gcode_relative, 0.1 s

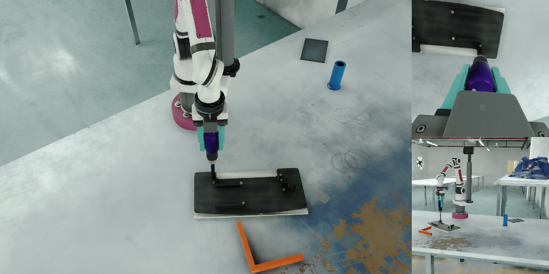R 274 119 173, 0 -2 -100, 23 -97 1, 37. Camera 812 264 857, -63 -18 -76, -21 98 -6

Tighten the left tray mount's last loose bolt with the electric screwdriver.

G91 G1 X0.0 Y0.0 Z0.0 A0.0 B0.0 C0.0 S0.0
